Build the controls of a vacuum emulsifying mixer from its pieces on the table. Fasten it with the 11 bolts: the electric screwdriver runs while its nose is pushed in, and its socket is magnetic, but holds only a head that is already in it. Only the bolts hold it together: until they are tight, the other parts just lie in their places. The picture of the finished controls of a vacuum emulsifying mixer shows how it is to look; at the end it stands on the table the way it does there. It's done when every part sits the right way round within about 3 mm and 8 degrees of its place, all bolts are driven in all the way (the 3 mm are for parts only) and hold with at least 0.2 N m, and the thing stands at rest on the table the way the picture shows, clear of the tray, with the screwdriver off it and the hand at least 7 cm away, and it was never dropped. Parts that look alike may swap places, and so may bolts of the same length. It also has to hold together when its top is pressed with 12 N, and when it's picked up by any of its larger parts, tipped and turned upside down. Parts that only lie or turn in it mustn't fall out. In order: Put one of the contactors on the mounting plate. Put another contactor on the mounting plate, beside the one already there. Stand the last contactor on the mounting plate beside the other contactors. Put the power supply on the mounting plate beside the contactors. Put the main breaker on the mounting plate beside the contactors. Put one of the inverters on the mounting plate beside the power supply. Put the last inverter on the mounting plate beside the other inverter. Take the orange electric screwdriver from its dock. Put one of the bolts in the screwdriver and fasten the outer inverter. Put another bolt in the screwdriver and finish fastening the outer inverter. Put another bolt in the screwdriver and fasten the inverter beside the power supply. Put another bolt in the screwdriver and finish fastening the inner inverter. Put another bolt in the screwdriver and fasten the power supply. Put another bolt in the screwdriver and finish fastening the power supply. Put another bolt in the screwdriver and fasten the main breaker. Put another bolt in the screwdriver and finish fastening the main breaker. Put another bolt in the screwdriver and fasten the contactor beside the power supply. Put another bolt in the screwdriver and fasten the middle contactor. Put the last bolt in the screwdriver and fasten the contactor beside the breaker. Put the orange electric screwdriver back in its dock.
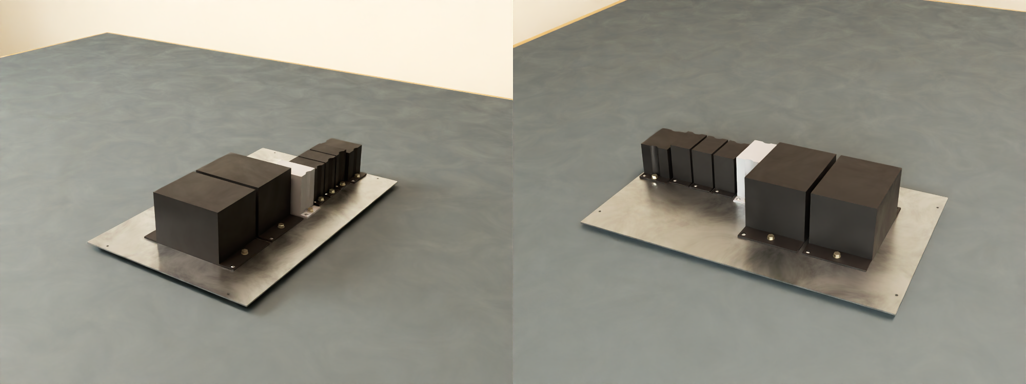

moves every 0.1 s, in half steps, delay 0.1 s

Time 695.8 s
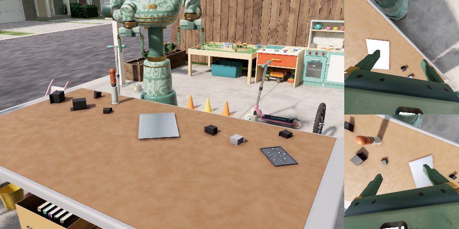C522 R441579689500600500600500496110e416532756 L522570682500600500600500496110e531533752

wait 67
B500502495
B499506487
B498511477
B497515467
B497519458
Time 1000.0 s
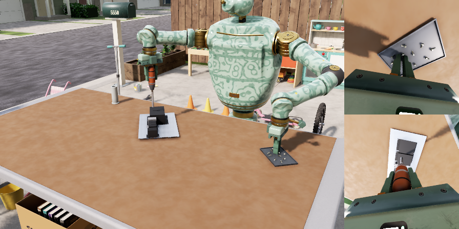C522 R471604636501600500588499547035e462562708 L605662548500600500443500418002e667590581

hold
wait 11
R505496498 L500490500
R510494494 L500478500
R519492487499498502500 L492470503496504503500
R528492478499496502500 L483470508492510507500
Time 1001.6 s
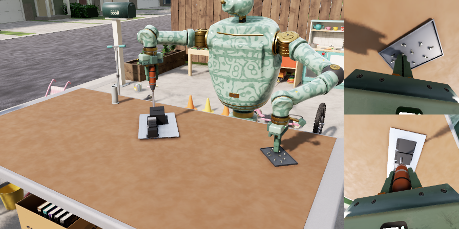C522 R472604635501600500588500547035e462562707 L605659548500600500443500418002e667589581

R538490467500494500500 L464478516484524515500
R547488458500494500500 L441486525476536522500e512502503
R554486451500494500500 L420490533466548526500
R562486448500492500500 L407488538456556528500
R565486447500490500500 L402486540450560527500
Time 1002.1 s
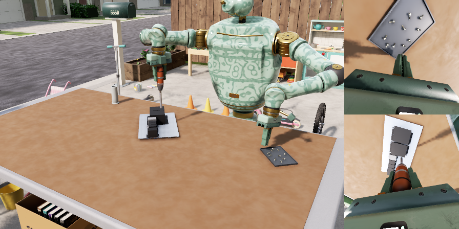C522 R483602625500600500586500551035e464560696 L591655554481597482424474441002e670589582

R563488446498492499500 L402484542444558524500
R563488446498492499500 L402484544440554520500
R562488443498492499500 L403482547434552518500
R562486443500492500500 L403478547431548514500
R562484443499492502500 L402476549428544512500
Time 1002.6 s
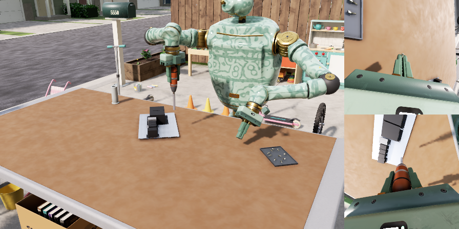C522 R500599610501600500582499558035e472556679 L565651564450573453416446505002e665598584

R562482443497492501500 L402476549425538509500
R564484444498492499500 L404476549422532505500e426554520
R564484444498490499500 L406476549419526504500
R560484444498490499500 L408478549417522503500
R553486450498492499500 L418480547424516502500
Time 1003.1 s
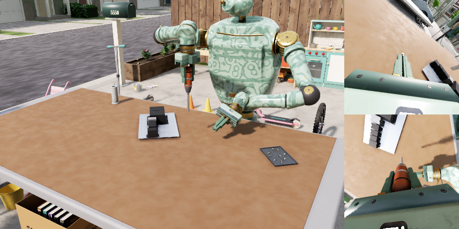C522 R516596596500600500577500564035e485553662 L540645576430531435428467561002e648612589

R545490457498494499500 L427480543434510500500e417526525
R535494468497496501500 L446486534452504499500
R526498477499496502500 L465490523467502500500
R516510485 L483494512482500500500
R509520491
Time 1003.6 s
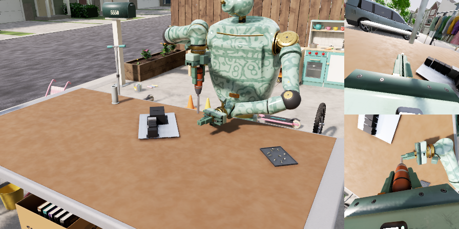C522 R526595586500600500573500568035e497552652 L526642584426501432432499574002e631619595

R504522497 L500500500500500500500
R502514501
R501506503 L502498501
hold
hold
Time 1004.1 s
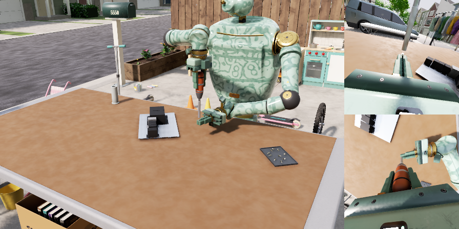C522 R527600585500600500573500568035e498555651 L525642584426500432432500574002e630619595

R502496501
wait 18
R500500500
R498504499
R498506499
R499506502
R501504503
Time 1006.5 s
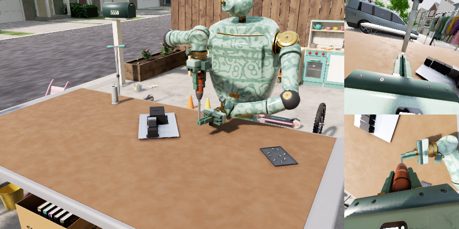C522 R526601585500600500573500568035e498556651 L525642584426500432432500574002e630619595

R501502503
R500500500
hold
R500498500
R500498504
